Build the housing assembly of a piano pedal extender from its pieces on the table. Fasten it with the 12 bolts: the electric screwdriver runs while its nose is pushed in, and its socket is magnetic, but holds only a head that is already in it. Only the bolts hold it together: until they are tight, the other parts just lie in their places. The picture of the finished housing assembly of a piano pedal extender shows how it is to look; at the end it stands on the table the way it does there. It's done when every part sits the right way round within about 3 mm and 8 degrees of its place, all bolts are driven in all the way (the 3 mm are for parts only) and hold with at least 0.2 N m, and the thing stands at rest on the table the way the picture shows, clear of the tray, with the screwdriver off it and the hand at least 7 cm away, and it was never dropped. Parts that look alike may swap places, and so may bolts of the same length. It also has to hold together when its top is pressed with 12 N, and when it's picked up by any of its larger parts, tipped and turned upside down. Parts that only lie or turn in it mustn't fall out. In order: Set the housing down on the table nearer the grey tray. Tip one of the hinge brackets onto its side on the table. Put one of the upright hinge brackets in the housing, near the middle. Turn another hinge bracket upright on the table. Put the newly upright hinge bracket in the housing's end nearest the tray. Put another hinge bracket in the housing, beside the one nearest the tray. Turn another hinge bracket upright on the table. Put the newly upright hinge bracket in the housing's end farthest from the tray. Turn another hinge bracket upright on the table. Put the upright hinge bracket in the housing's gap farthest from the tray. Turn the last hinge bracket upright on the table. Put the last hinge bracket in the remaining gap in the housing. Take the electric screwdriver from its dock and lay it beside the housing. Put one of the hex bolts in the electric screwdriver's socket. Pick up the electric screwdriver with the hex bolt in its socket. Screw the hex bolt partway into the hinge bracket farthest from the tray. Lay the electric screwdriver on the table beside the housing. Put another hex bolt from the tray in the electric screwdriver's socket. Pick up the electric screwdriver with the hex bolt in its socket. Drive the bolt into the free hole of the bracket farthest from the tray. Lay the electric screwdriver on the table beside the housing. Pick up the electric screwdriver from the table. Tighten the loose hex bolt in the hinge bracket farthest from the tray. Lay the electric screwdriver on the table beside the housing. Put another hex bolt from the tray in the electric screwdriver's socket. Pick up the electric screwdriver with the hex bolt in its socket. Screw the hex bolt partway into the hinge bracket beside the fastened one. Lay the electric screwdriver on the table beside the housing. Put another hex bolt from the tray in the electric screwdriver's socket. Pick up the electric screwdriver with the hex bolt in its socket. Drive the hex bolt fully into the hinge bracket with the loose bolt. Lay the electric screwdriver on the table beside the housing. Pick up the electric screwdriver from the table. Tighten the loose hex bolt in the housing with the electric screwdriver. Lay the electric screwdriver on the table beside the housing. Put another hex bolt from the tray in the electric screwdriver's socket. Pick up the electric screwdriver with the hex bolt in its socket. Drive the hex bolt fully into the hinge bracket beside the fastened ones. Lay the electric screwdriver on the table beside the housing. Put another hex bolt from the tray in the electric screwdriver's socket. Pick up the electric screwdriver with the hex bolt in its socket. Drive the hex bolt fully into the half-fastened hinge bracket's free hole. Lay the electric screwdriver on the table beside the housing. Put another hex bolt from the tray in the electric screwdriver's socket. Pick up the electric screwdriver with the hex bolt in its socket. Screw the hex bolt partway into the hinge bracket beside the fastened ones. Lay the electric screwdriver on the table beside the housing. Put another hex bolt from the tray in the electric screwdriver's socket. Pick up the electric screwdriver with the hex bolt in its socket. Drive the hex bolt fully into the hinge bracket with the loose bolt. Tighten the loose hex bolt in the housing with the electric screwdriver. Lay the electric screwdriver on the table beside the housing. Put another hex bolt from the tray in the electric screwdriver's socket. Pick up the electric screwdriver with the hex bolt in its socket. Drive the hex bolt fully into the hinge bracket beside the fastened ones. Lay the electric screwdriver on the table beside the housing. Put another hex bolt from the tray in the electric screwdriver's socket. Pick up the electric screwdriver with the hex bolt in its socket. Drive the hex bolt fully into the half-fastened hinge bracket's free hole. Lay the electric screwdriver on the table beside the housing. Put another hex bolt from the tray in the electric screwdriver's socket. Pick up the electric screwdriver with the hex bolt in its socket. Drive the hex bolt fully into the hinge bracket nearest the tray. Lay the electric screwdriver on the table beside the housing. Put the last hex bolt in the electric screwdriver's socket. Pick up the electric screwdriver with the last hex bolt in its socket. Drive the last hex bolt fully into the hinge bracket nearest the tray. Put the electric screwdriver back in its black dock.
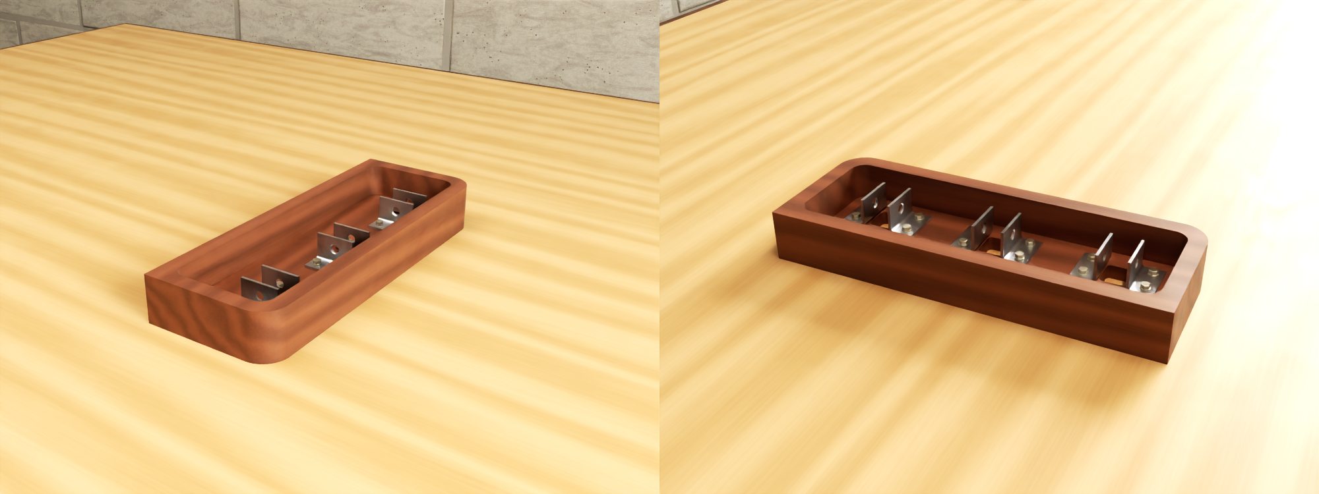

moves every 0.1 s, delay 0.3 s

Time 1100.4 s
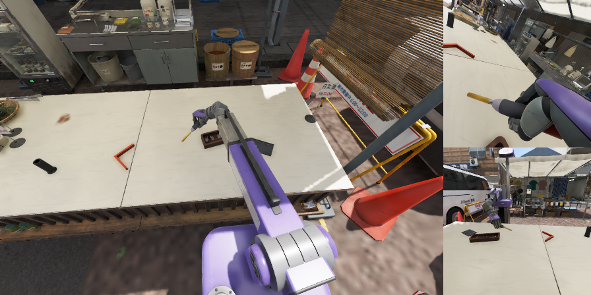C554 R463688429481598502424484563013t514532621i521562623m505558621r488557620l473559608e502641389 E495554

R508482504512490486500t504513495
R507484502513490486500
R508486500513490487500
R508488499513491487500
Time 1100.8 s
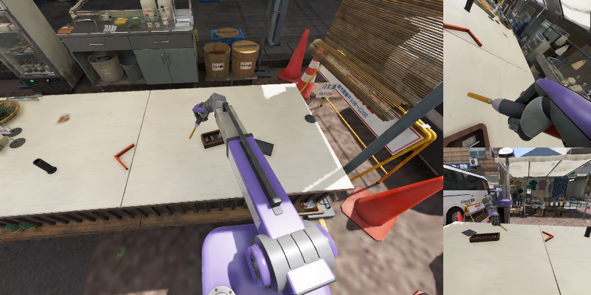C554 R467681433500599515415492551012t515532621i521562623m505558621r488557620l473559608e500632390 E495554

R510490497513491488500
R511492496514490488500
R515494496514490488500
R519497496515491489500
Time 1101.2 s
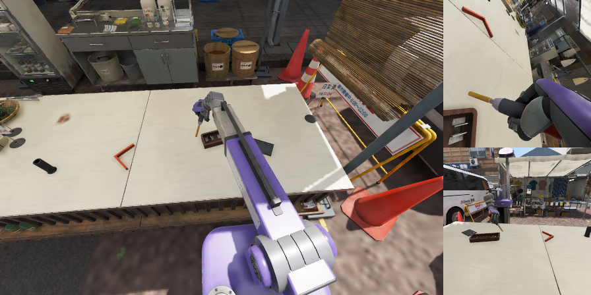C554 R470677434513594533408499539012t516533621i521562623m505558621r488557620l473559608e498627387 E495554

R522502496514491490500
R523507496513492491500t501512496
R518512497510493493500
R513516497507496495500
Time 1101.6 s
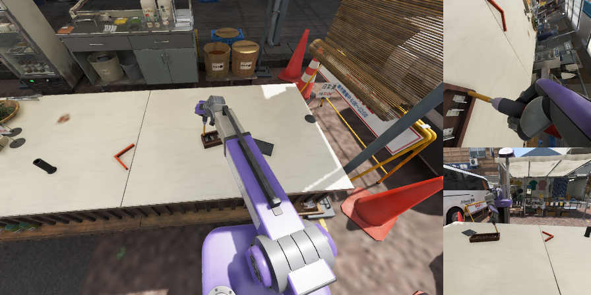C554 R476675434521583552404507528012t516533621i521562623m505558621r488557620l473559608e500627380 E495554

R507513498504498498500
hold
hold
hold
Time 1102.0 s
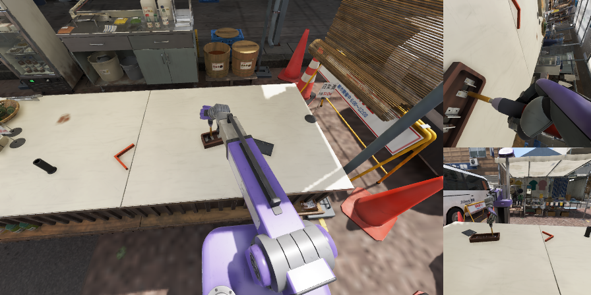C554 R482680434523574563403512521011t516533621i521561623m505558621r488557620l473559608e504633375 E495554

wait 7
Rt501512496
hold
hold
hold
hold
hold
hold
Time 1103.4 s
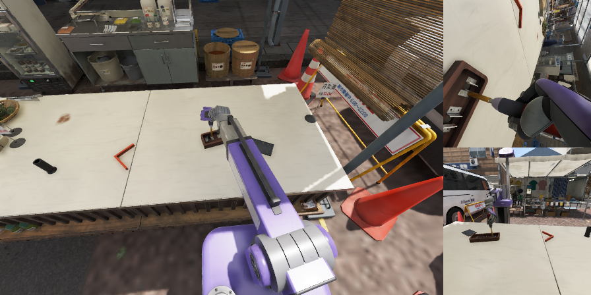C554 R482681434523573564403512521011t516534621i521561623m505558621r488557620l473559608e505635374 E495554

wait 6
Rt500512495
hold
hold
Rt501512496
hold
hold
hold
hold
Rt501511496
R501498501503500499500
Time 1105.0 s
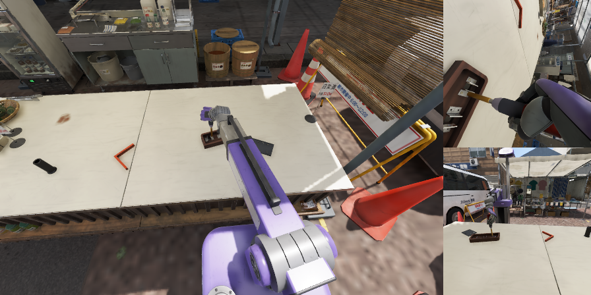C554 R482681434523573564403512521011t515534621i521561623m505558621r488557620l473559608e505635374 E495554

R501498502506500499500
R501501502
R501505500
R501507499
R501506499
R501504499
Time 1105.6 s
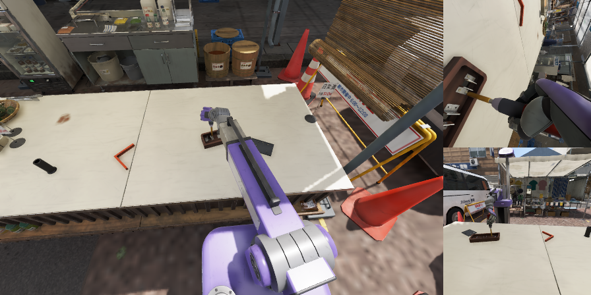C554 R482681435524570568403512522011t515534621i521561623m505558621r488557620l473559608e505637373 E495554

R501502499
hold
hold
hold
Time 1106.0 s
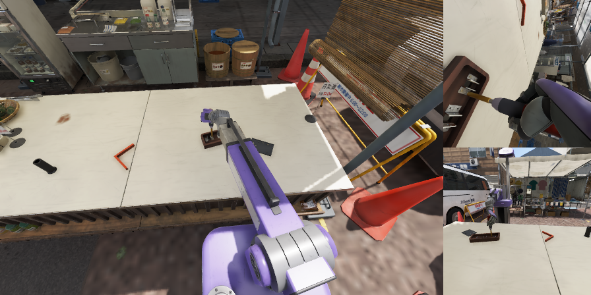C554 R482684435524569568403512522011t515534621i521561623m505558621r488557620l473559608e505639373 E495554

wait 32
R500498499
R499498500
hold
hold
hold
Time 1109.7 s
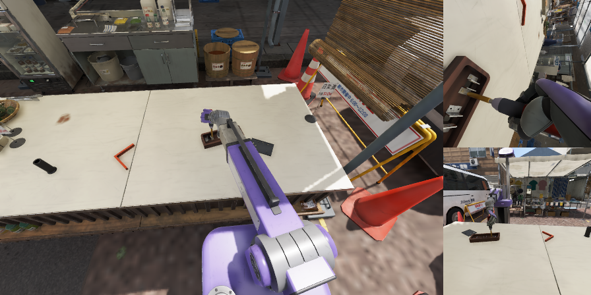C554 R482685435524569568403512522011t515534621i521561623m505558621r488557620l473559608e505640373 E495554

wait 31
R501499499
hold
hold
hold
R501499499
hold
